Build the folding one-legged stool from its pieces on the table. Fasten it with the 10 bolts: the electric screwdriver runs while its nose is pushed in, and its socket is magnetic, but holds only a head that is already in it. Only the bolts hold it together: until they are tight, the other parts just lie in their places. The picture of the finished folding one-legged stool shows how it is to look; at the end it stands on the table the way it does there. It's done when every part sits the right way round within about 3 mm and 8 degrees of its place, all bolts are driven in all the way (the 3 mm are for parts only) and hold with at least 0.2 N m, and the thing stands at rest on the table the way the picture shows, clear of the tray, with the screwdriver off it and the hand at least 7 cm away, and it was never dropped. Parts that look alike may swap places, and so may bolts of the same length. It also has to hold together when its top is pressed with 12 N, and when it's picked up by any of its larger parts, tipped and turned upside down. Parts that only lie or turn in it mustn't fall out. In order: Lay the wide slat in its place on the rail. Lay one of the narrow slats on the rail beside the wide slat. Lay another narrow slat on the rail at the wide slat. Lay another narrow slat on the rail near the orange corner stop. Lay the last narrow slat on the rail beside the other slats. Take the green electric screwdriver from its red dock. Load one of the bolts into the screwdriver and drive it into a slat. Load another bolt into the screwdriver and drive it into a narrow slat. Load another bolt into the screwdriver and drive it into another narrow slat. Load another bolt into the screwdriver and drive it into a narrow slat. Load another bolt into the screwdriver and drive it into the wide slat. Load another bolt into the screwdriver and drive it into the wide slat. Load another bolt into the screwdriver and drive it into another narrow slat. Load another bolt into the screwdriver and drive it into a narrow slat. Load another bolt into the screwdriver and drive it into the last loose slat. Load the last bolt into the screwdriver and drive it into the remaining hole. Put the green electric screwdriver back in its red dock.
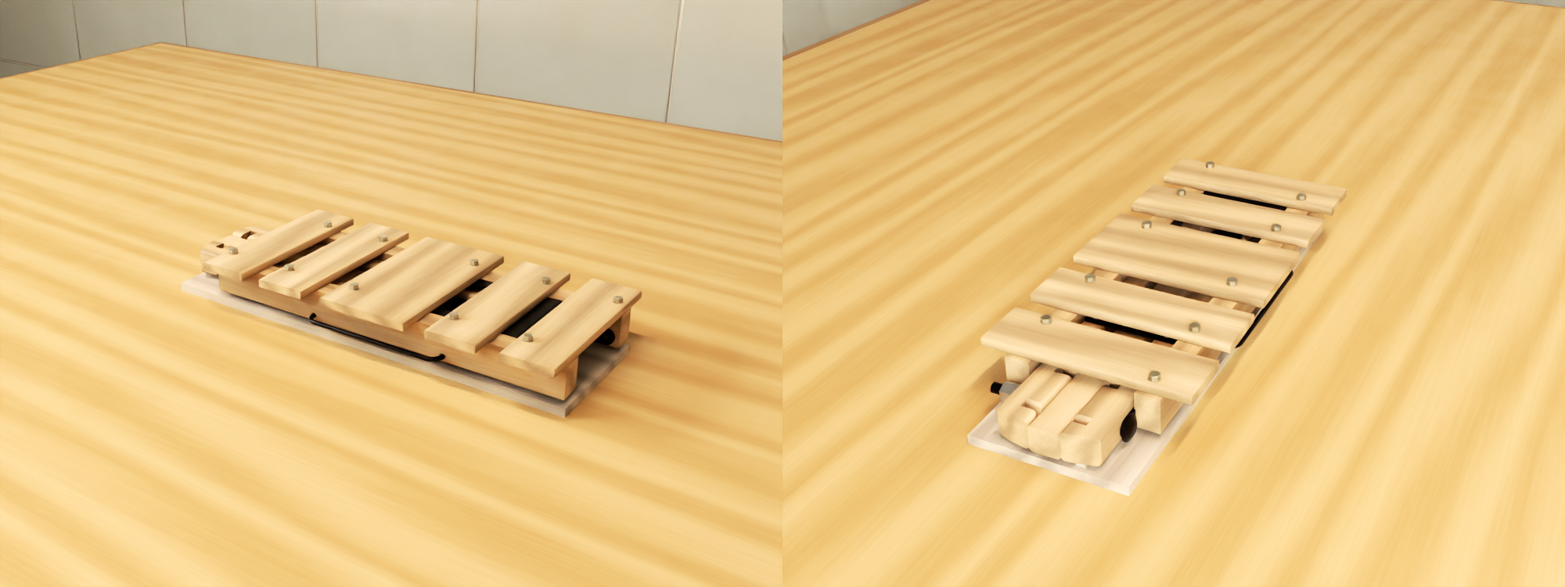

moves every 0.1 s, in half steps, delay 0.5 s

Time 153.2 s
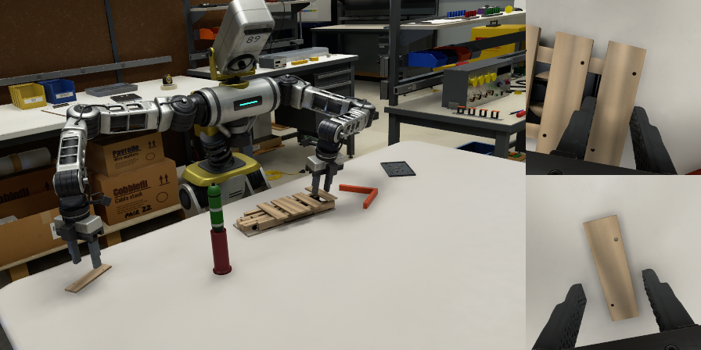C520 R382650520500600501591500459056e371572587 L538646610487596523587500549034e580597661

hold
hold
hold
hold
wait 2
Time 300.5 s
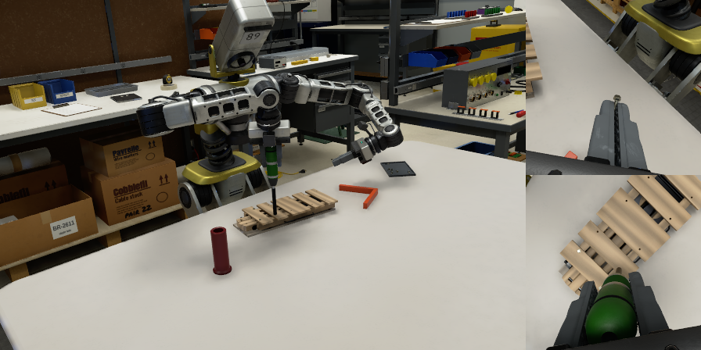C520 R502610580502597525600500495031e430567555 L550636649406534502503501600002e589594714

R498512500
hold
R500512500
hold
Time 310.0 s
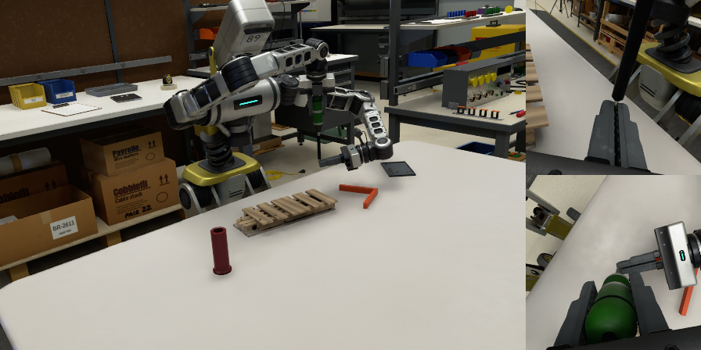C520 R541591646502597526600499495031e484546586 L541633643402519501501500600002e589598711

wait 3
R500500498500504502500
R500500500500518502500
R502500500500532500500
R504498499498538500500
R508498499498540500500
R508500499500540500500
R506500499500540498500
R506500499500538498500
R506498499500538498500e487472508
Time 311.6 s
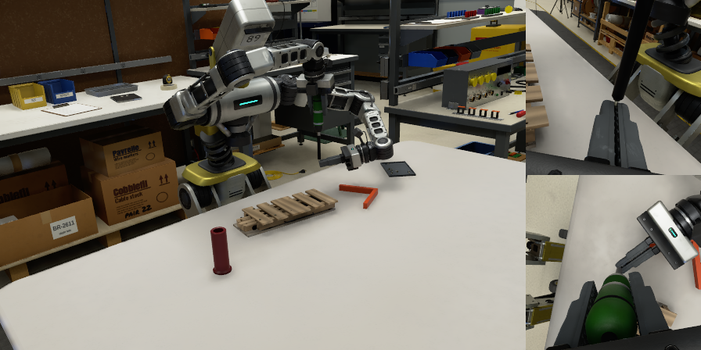C520 R543591645513597522586500449031e480541586 L541633643402519501501500600002e589598711

R502498498497538496500
R502498498498538498500
R503498495500540498500
R503500495500540498500
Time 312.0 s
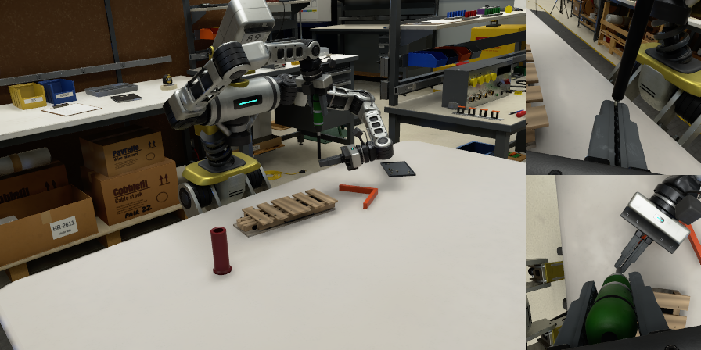C520 R543591645518597518570501428031e478536588 L541633643402519501501500600002e589598710

R501498496498538498500
R502500498498532498500
R500500498498514498500
R500500500500496498500
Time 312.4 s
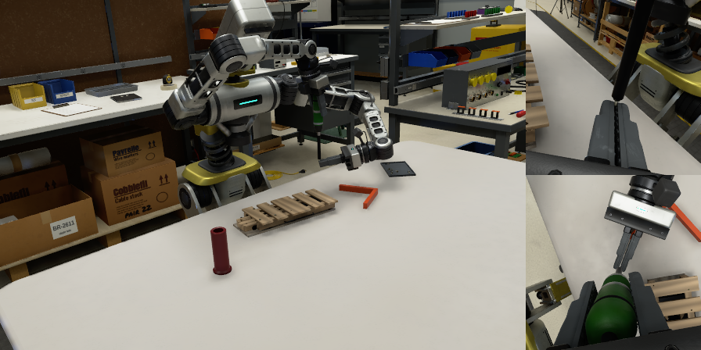C520 R544591644522597512547501412031e476531592 L541633643402519501501500600002e589598710

hold
R502502500498500498500
hold
hold
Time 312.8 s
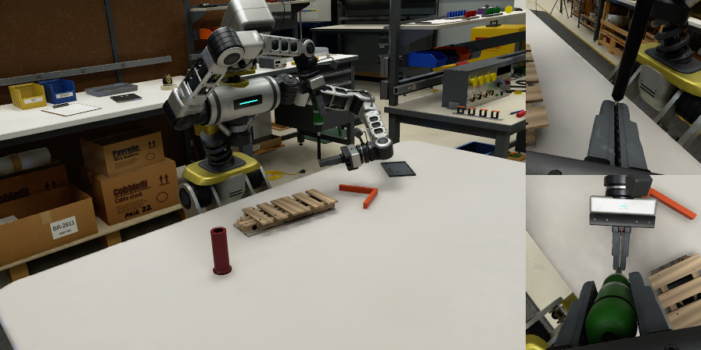C520 R544591644524597506523500403031e475528595 L541633643402519501501500600002e589598710

hold
hold
hold
hold
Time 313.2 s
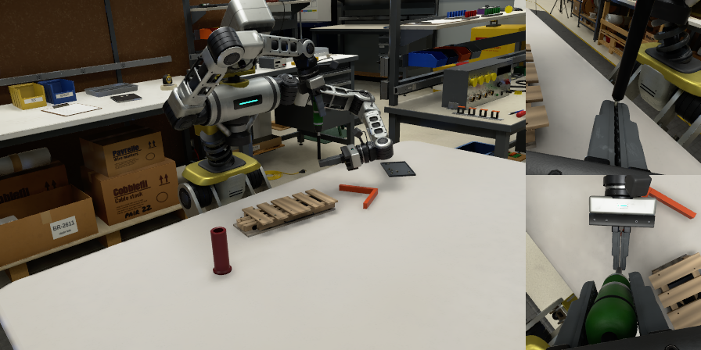C520 R544591644524597507525500403031e475528595 L541633643402519501501500600002e589598710

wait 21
R500500498
R496500501
R492500501500496498500
R494500503500482498500
R496502503500468500500
R502502502498462502500
R504502501500462502500
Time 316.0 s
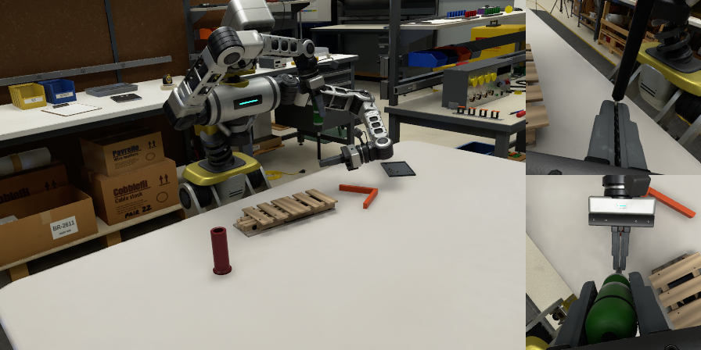C520 R544591644525597507525500403031e475528594 L541633643402519501501500600002e589598710

R502502502500460500500
R500500502500460498500e508518488
R498500502500460498500
R498498502500462498500
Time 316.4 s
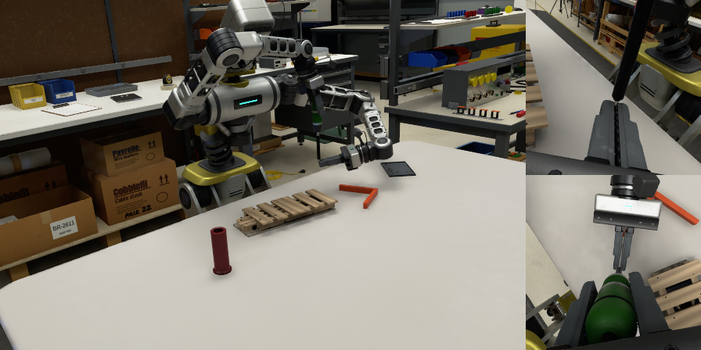C520 R543591644525596510540500408031e476531591 L541633643402519501501500600002e589598710

R498498502500462500500
R498498502500462500500
R498500502500460498500
R498500500500460498500
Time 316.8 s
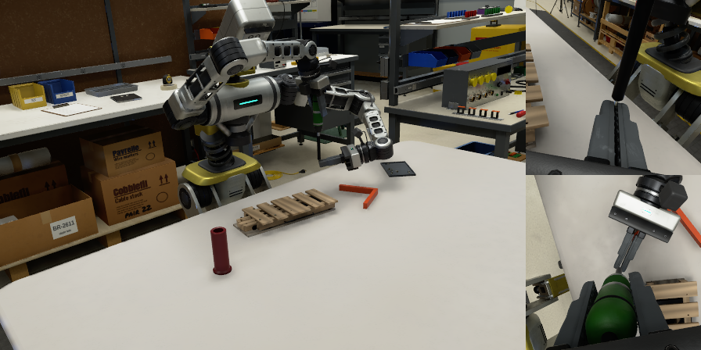C520 R543591645520597517565500424031e478535588 L541633643402519501501500600002e589598710

R498500500500462500500
R498498500500462500500
R496498501500460498500
R496498501500460498500
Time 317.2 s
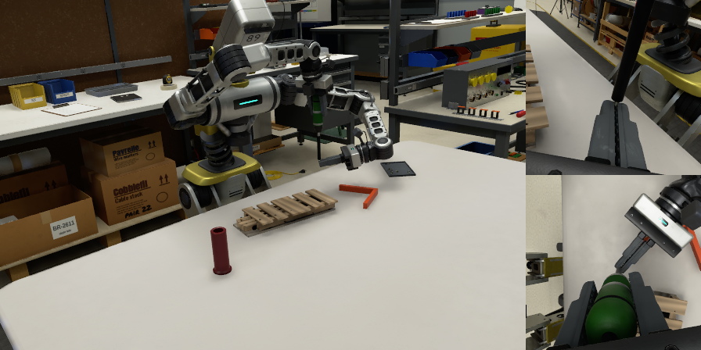C520 R543591645514597522584500445031e480540586 L541633643402518501501500600001e589598710

R498498500500462500500
R498498500500466500500
R498498500500486498500
R500498498500506498500
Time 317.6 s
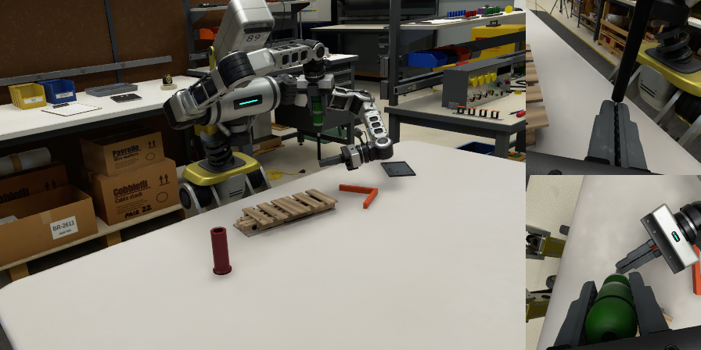C520 R542591645507597525596500472031e483545585 L541633643402518501501500600001e589598710

R502500498500506500500
hold
R500500500498498500500
hold
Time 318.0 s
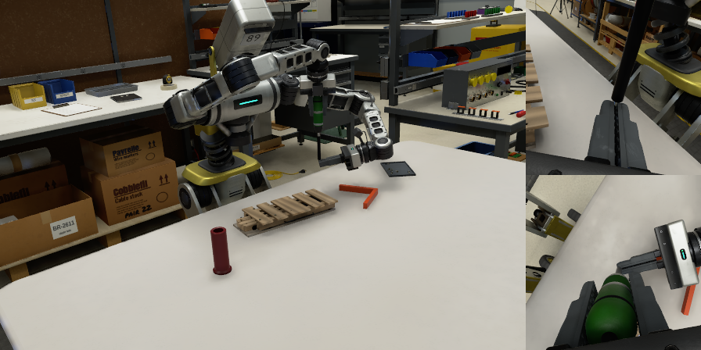C520 R541591646501597526600500497031e485547586 L541633643402518501501500600002e589598710

hold
hold
hold
hold
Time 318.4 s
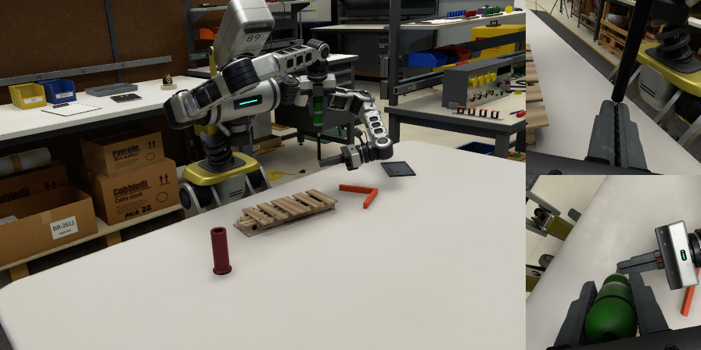C520 R542591645502596526600500494031e485547586 L541633643402519501501500600002e589598710

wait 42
L500500500500500500514
L500500500500500500512
hold
hold
R498494498 L504500501
R493480493 L525502502498502498500
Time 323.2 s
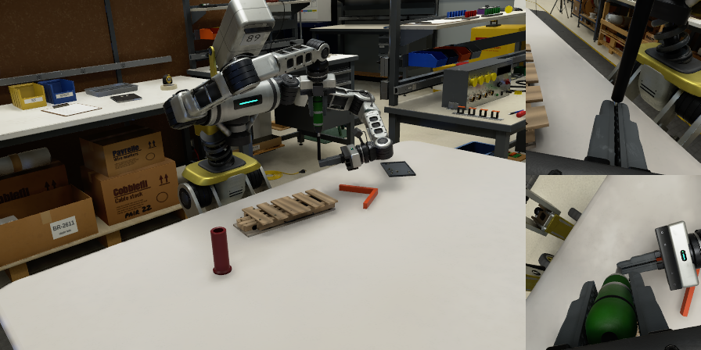C520 R541591645501597526600500495031e485547586 L541633643402519501501500600016e589598710

R480470481 L545502504495504495500
R462480456e457488461 L555506511488512488500
R442500435 L556508517481518483500
R433514426 L552510517478522479500
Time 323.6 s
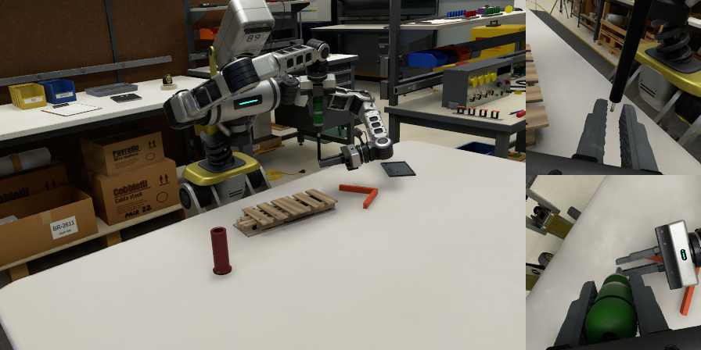C520 R541591645501597526600500495031e485547586 L541633643402519501501500600014e589598710

R429520427 L546510518478522479500
R427520427 L544510519478522477500
R426522425e414522446 L546508520476522478500e506480499
R428524425 L546510520476522478500
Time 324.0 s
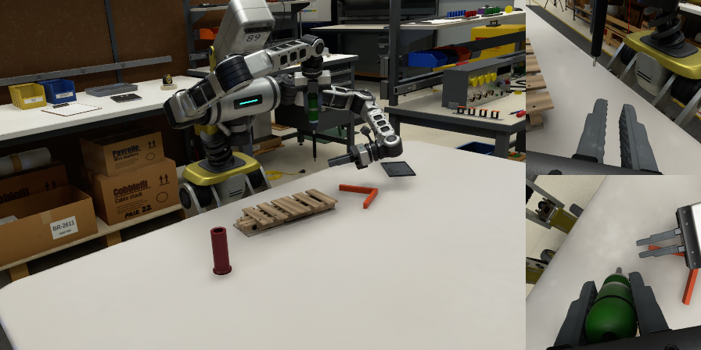C520 R532588635502597526600499494031e476545578 L554634646404528507511510599014e590597709

R431524427 L544512521478522477500
R433524426 L544510521478522479500
R433524428e408528475 L546508518478522479500
R440526435 L547508516478522477500
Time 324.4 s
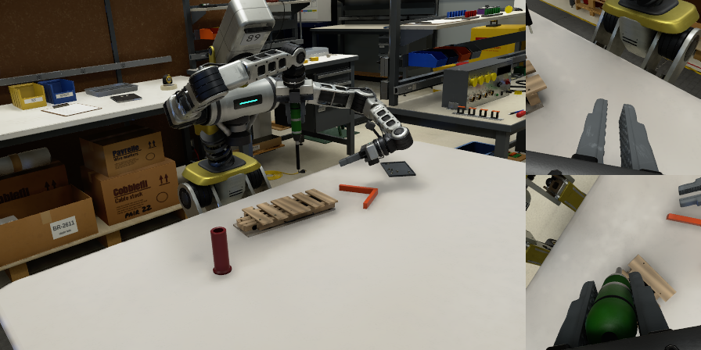C520 R516593619502597526600499495031e459550565 L563636650412545516529524593014e590594708

R450528448 L547510516478522477500
R470530467 L547510516476522478500
R487528486 L548510518476522478500
R497516496 L548510518476522480500
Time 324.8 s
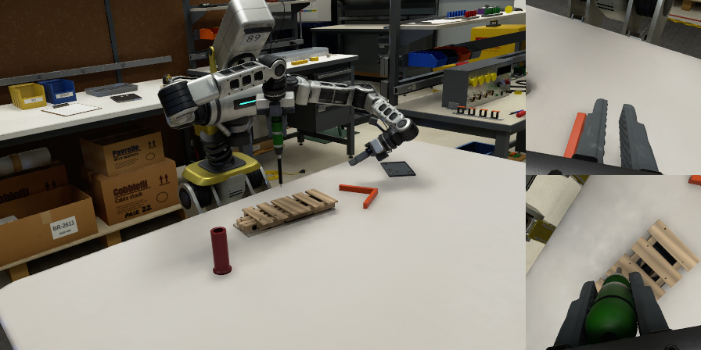C520 R502599604502597526600499495031e440557558 L573639654424561520547532582014e591591709

L549510516478522479500
L549508516478522477500
L549506516478522477500
L549506516478522477500
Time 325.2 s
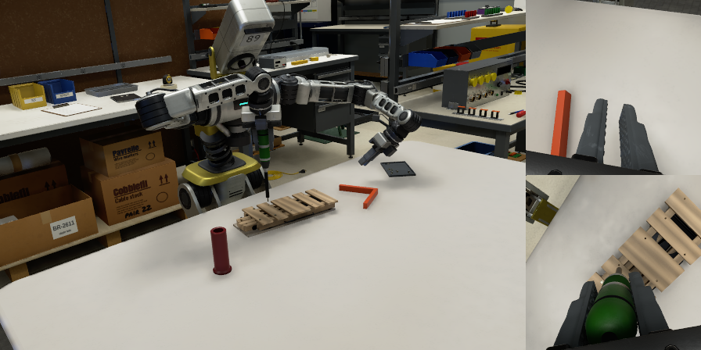C520 R496605598501597526600500495031e430562556 L583641658438576519565536567014e591589713

R500498500 L549506516476520478500
L547506516476520480500
L547504516478522479500
L549504514478522477500
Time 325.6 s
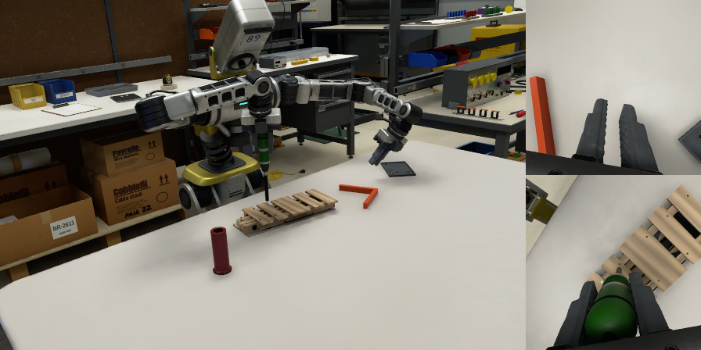C520 R496605598501597526600500495031e430563556 L594642661454587515580534549014e590587718

L549506512478522477495
L549506512476522480500
L549506512476522480500
L549504514476520478500
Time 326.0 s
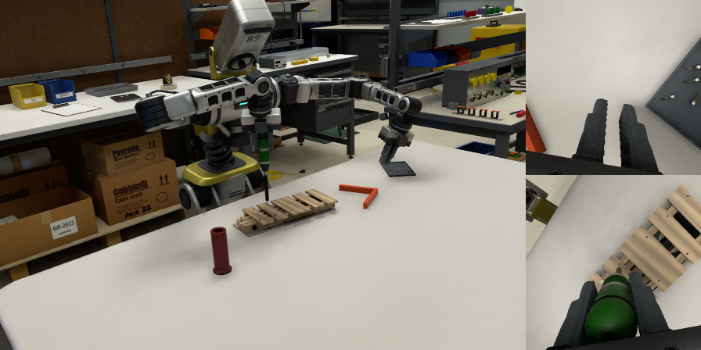C520 R496605598501597526600500495031e430563556 L603643664468594506590529532014e588585725

L547506514478520477500
L547508512478520479500
L541516511480518481500
L528526507485512486500
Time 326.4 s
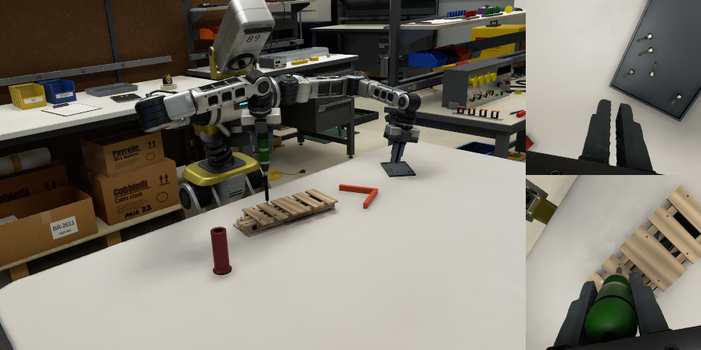C520 R496605598501597526600500495031e430563556 L613645667483598493598518513008e585584732

L513530504493506493500
L506520501
hold
L500500500500500500500
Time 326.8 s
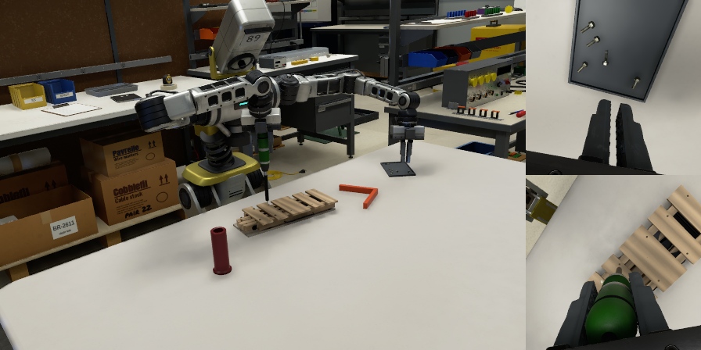C520 R496605598501597526600500495031e430563556 L624647670497597478600502495008e582582737

hold
hold
hold
hold
